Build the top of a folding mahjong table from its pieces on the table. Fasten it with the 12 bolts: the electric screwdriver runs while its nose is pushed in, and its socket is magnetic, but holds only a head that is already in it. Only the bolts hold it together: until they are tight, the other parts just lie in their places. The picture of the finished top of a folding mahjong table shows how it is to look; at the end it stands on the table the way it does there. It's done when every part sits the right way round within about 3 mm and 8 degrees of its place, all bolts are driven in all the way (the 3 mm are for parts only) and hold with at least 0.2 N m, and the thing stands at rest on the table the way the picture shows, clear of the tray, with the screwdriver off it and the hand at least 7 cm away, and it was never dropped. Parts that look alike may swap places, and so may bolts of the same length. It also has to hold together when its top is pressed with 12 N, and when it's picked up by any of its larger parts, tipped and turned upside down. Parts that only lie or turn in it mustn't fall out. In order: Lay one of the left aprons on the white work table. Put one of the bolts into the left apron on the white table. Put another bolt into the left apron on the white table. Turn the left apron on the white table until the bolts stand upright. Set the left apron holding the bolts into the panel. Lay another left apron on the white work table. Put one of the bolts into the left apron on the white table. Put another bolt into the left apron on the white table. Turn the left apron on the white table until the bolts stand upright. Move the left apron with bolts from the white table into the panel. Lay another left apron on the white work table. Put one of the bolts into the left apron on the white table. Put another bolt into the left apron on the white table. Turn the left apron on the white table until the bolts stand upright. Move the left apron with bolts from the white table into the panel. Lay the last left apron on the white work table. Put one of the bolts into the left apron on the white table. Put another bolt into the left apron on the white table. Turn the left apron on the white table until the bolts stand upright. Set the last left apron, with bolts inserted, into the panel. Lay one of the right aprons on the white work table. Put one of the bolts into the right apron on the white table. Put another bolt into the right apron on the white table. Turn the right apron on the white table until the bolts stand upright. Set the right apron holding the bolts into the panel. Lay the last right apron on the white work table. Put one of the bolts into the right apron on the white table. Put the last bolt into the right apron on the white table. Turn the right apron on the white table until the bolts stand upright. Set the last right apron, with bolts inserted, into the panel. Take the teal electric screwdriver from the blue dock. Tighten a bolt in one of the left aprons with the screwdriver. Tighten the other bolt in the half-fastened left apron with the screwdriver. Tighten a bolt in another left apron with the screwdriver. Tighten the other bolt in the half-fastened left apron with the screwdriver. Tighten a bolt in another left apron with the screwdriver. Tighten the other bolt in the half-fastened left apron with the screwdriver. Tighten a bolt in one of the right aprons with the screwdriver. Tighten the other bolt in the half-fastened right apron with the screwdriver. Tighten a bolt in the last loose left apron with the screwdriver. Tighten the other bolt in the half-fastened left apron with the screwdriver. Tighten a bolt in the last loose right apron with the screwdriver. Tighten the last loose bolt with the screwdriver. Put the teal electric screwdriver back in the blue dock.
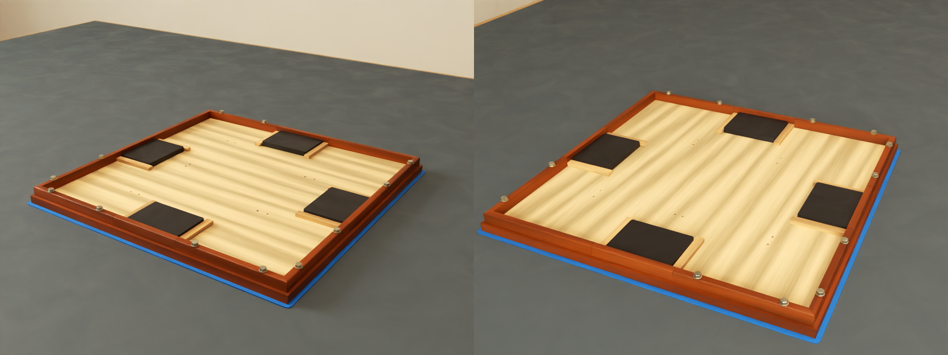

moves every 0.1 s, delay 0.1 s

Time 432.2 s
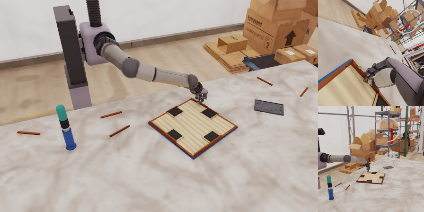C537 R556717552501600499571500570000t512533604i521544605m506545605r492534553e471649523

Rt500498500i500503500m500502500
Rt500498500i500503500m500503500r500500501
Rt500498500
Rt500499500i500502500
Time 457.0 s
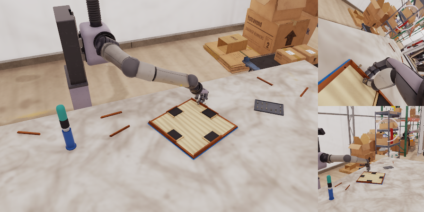C537 R557717551500600500574500567008t513529604i520549605m505549606r492534555e471648523

hold
Rt500500501
hold
hold
hold
hold
hold
Rt500500499
hold
hold
hold
hold
Rt500500501
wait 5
Rt500500499
hold
hold
hold
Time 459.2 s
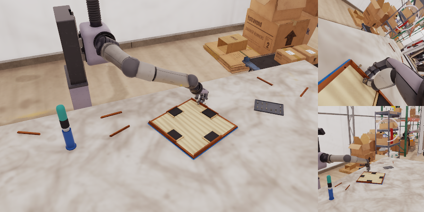C537 R557717551500600500574500567007t513530604i520549605m505549606r492534555e471648523

hold
Rt500500501
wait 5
Rt500500499
hold
hold
hold
R499499501500498500500
R500499501500495500500t500500501
R500499501500494500500
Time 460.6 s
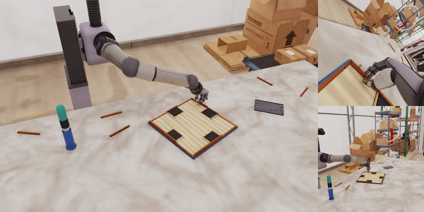C537 R557717551500600500574500568007t513530604i520549605m505549606r492534555e472648523

R500499501500495500500
hold
hold
hold
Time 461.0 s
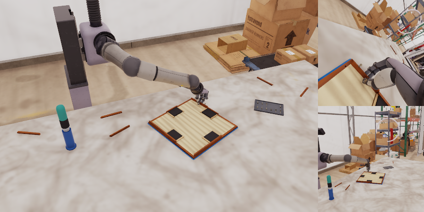C537 R557717552500600500570500571008t513529605i520549605m505549606r492534555e473648524

Rt500506500i500496500m500495500
Ri500495500m500494500
Rt500504500i500495500m500494500
Rt500505498i500499499m500498498
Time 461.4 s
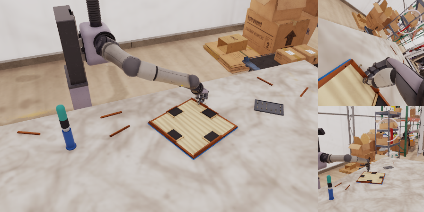C537 R557717552500600500570500572004t513531606i520547606m506547606r492534555e473648524

Rt501510496i499497498m499497497r500500499
Rt501512496r500500497
Rm500496498
hold
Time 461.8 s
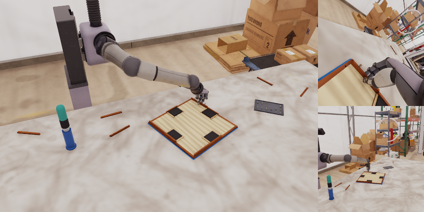C537 R557717552500600500570500571003t513532605i520547605m505547605r492534554e473648524

Rt501510497r500500498
Rr500500498
Rr500500498
Rr500500498
Rr500501498
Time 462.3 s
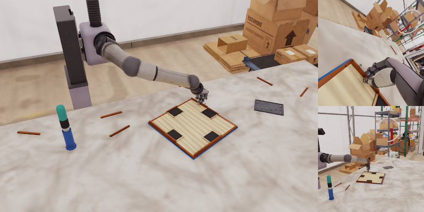C537 R557717552500600500570500571002t513532605i520547605m506547605r492534550e473648524

hold
hold
Rr500501499
hold
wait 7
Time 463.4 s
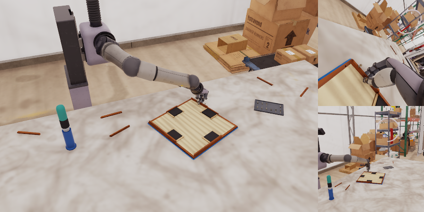C537 R557717552500600500570500571002t513532605i520547605m506547605r492536548e473648524

hold
hold
hold
hold
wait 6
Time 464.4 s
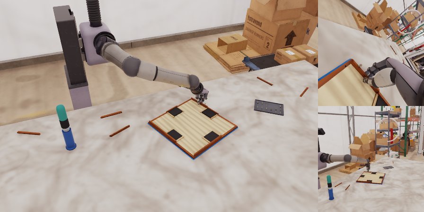C537 R557717552500600500570500571002t513532605i520547605m506547605r492536548e473648524

hold
hold
hold
hold
hold
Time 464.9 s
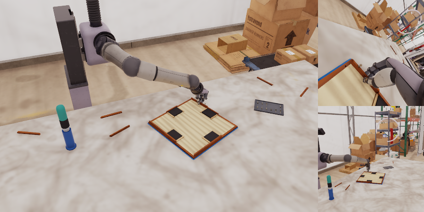C537 R557717552500600500570500571002t513532605i520547605m506547605r492536548e473648524

hold
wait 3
R499498501
R499498501500501500500
R499499501500502500500
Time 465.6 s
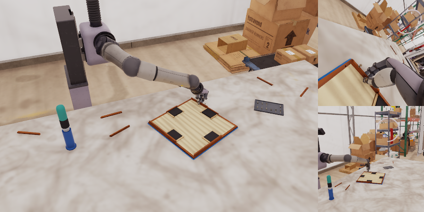C537 R557717552500600500570500571002t513532605i520547605m506547605r492536548e472648524

R499499501500504500500
R498499501500504500500
R498499501500504500500
R499499500500503500500t502510497m499495498
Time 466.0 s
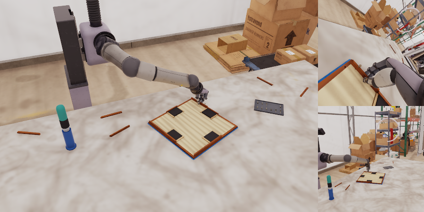C537 R557717552500600500572500569002t513532605i520547605m506547605r492536548e472648523

hold
R500499500500501500500
hold
hold
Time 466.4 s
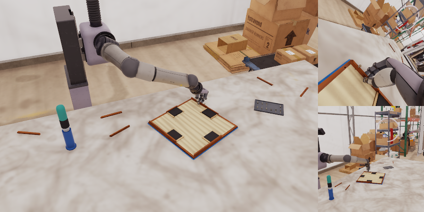C537 R557717551500600501574500567002t513532605i520547605m506547606r492536548e471648523

hold
R499499501
hold
hold
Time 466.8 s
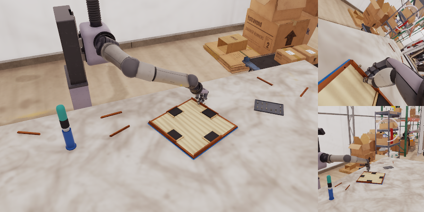C537 R557717551500600501574500567002t513532605i520547605m506547606r492536548e471648523

hold
hold
hold
hold
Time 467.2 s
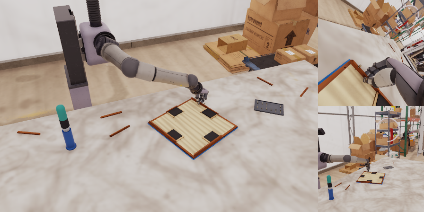C537 R557717551500600501574500567002t513532605i520547605m506547606r492536548e471648523

hold
hold
hold
Rt501509497m499495498
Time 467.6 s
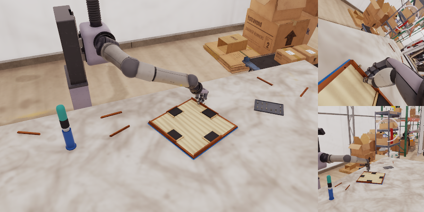C537 R557717551500600501574500567002t513532605i520547605m506547606r492536548e471648523

Rt500504499i500499500m500498499
Rt500499500i500501500m500501500
Rt500498500i500502500m500502500
Rt500497500i500503500m500503500
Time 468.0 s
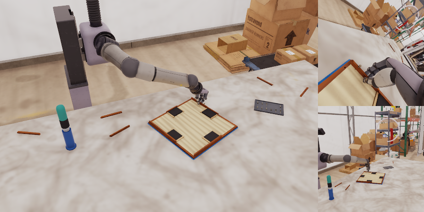C537 R557717551500600501574500567005t512531605i520548605m505548606r492536548e471648523

hold
Rt500498500i500501500m500501500r500500501
Ri500499500r500499504
Rt500500499r500498505
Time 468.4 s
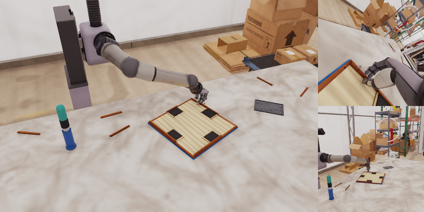C537 R557717551500600501574500567009t512528605i520550605m505550606r492536548e471648523

Rm500499499r500499505
Rr500499504
Rt500501500
hold
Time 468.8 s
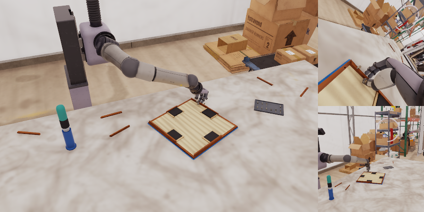C537 R557717551500600501574500567008t512529604i520549605m505549605r492534555e471648523

hold
hold
hold
hold
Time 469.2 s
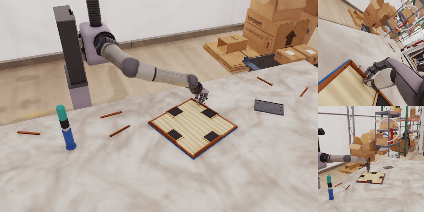C537 R557717551500600501574500567007t512529605i520549605m505549605r492533555e471648523

hold
hold
hold
hold
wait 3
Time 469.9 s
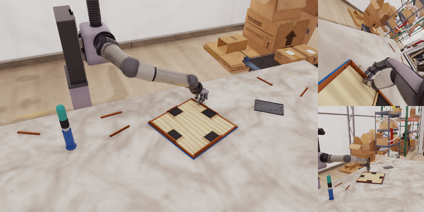C537 R557717551500600501574500567007t512529605i520549605m505549605r492533555e471648523

hold
hold
hold
hold
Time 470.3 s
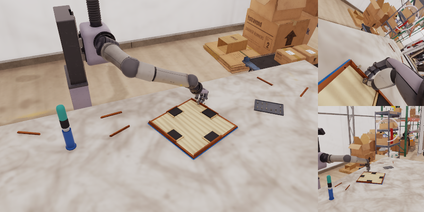C537 R557717551500600501574500567007t512529605i520549605m505549605r492533555e471648523

hold
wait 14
R498499501
R497500503
R496500504
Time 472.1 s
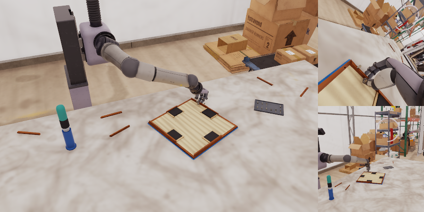C537 R557717551500600501574500567007t512530605i520549605m505549605r492533555e471649523

R495500505
R495499505
R494499506e494510496
R494500505
